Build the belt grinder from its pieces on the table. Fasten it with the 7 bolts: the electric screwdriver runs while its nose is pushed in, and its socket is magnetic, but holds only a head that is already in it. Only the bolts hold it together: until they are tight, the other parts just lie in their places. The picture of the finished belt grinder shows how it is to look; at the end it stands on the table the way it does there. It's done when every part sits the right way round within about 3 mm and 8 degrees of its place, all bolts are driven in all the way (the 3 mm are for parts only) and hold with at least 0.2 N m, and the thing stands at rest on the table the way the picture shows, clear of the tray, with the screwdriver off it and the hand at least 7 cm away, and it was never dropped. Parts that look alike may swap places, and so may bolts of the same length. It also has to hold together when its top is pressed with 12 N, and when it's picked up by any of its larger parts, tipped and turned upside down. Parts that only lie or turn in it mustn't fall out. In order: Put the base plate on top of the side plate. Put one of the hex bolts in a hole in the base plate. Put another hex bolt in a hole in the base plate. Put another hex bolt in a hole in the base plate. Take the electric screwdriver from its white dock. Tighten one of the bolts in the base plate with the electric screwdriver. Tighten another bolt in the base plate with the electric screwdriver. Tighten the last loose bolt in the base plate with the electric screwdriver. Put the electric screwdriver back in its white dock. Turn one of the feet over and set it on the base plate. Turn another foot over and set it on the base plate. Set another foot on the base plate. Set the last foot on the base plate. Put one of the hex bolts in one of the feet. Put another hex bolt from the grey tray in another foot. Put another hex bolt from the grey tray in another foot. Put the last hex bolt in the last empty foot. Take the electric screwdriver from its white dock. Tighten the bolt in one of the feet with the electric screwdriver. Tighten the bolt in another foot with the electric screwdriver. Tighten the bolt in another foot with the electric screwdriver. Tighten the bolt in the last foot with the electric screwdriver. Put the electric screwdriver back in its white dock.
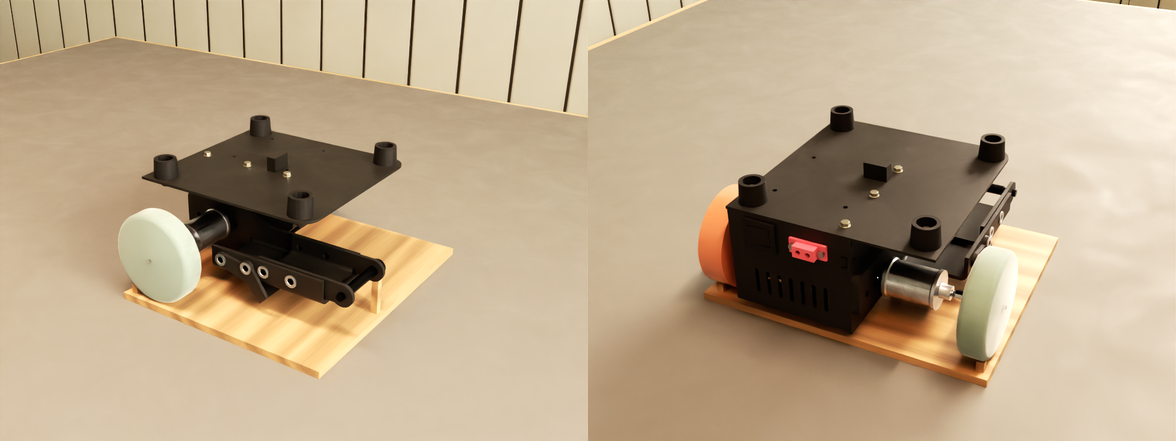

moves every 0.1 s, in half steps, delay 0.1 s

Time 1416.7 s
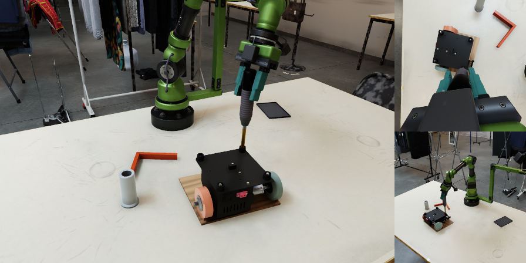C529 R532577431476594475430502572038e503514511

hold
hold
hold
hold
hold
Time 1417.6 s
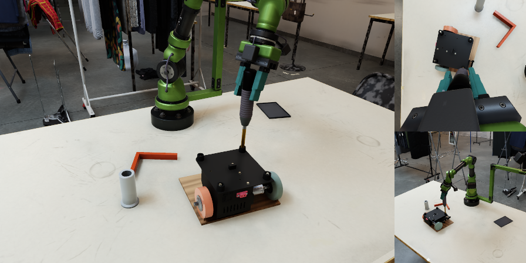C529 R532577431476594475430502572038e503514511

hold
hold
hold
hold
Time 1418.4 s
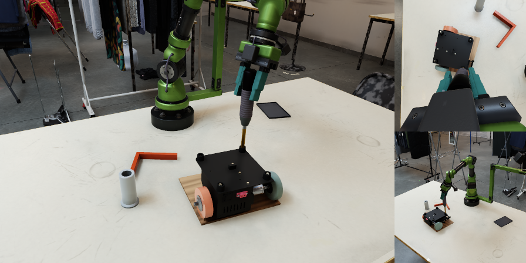C529 R532577431476594475430502572038e503514511

hold
hold
hold
hold
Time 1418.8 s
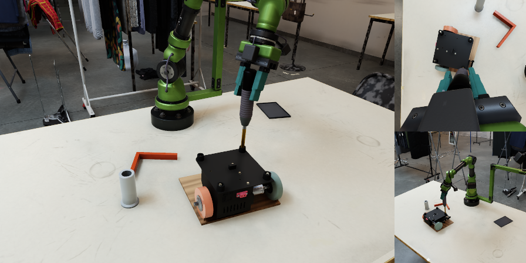C529 R532577431476594475430502572038e503514511

hold
hold
hold
hold
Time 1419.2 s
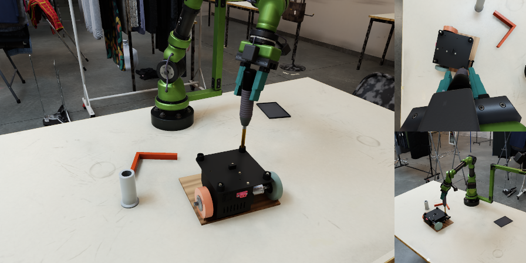C529 R532577431476594475430502572038e503514511

hold
hold
hold
hold
hold
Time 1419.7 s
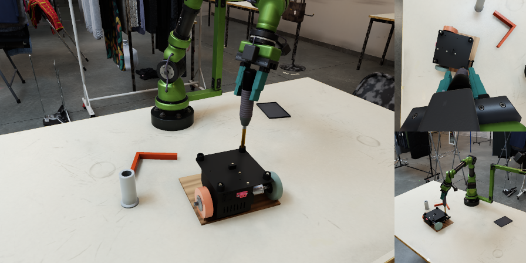C529 R532577431476594475430502572038e503514511

hold
hold
hold
hold
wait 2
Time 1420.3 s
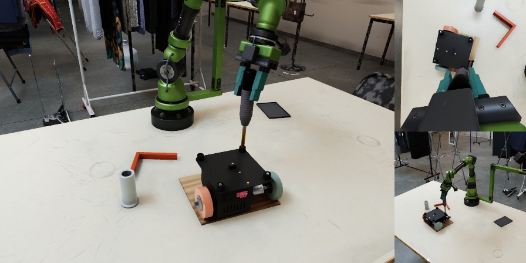C529 R532577431476594475430502572038e503514511

hold
hold
hold
hold
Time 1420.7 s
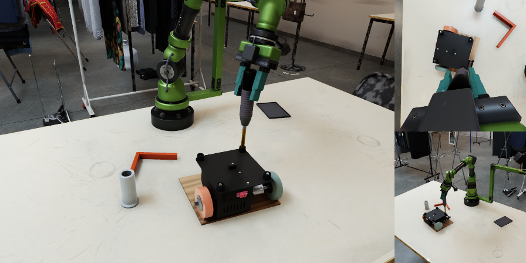C529 R532577431476594475430502572038e503514511

hold
hold
hold
hold
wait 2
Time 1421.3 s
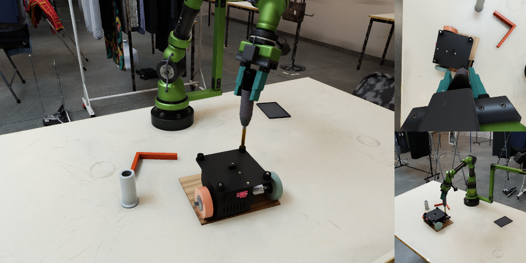C529 R532577431476594475430502572038e503514511

hold
hold
hold
hold
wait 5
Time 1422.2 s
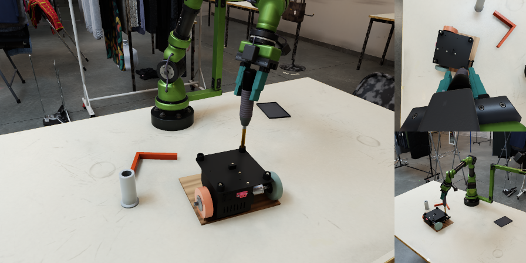C529 R532577431476594475430502572038e503514511

hold
hold
hold
hold
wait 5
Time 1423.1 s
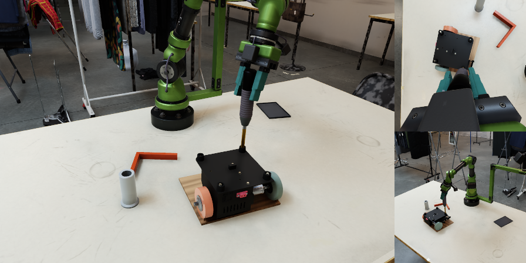C529 R532577431476594475430502572038e503514511

hold
hold
hold
hold
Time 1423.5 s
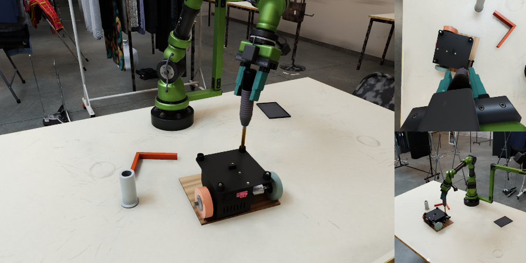C529 R532577431476594475430502572038e503514511

hold
hold
hold
hold
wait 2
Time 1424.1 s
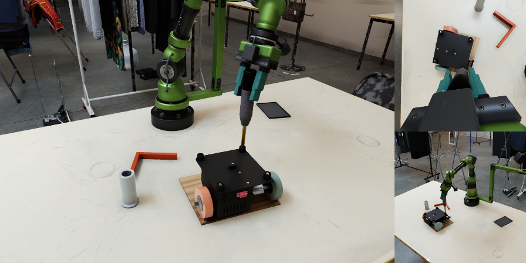C529 R532577431476594475430502572038e503514511

hold
hold
hold
hold
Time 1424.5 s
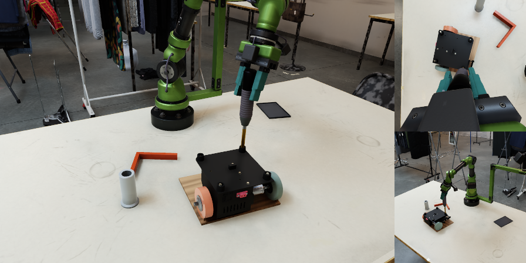C529 R532577431476594475430502572038e503514511

hold
hold
hold
hold
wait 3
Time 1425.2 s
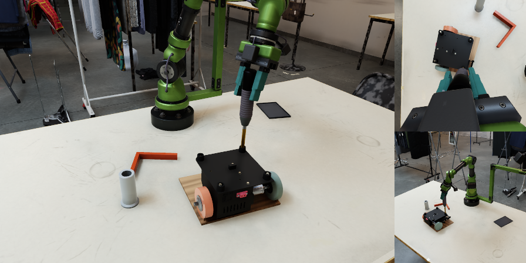C529 R532577431476594475430502572038e503514511

hold
hold
hold
hold
hold
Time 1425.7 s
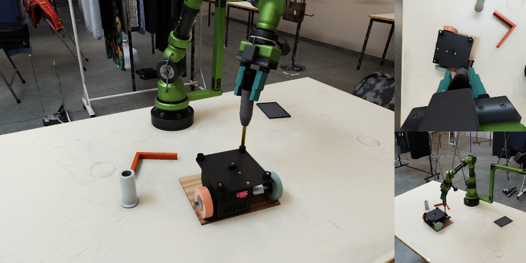C529 R532577431476594475430502572038e503514511

hold
hold
hold
hold
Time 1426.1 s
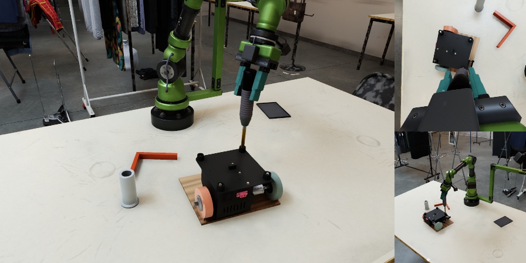C529 R532577431476594475430502572038e503514511

hold
hold
hold
hold
hold
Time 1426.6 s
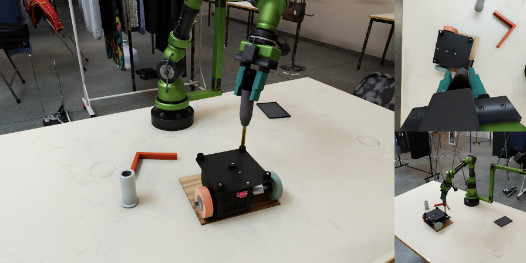C529 R532577431476594475430502572038e503514511

hold
hold
hold
hold
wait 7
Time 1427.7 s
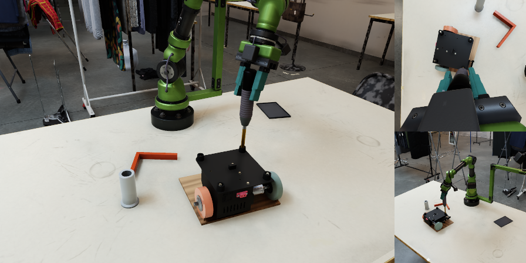C529 R532577431476594475430502572038e503514511

hold
hold
hold
hold
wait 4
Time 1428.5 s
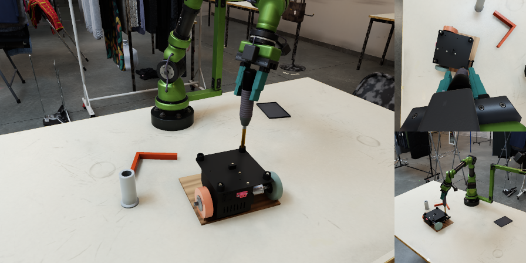C529 R532577431476594475430502572038e503514511

hold
hold
hold
hold
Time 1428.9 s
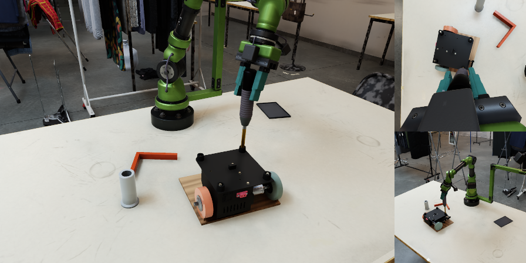C529 R532577431476594475430502572038e503514511

hold
hold
hold
hold
hold
